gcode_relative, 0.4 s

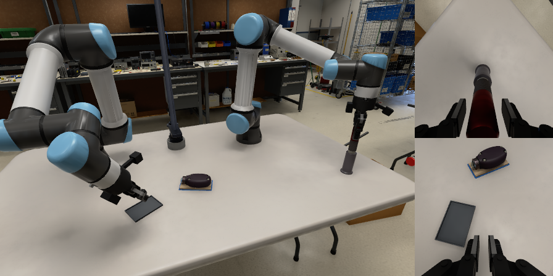R 555 -199 137, -38 41 -83, 74 67 0, 12. L 516 663 191, 1 0 -100, 70 -71 1, 49. Camera 1144 -149 581, -87 25 -43, 30 95 -4

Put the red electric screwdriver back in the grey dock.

T2 G91 G1 X0.0 Y-0.7 Z45.6
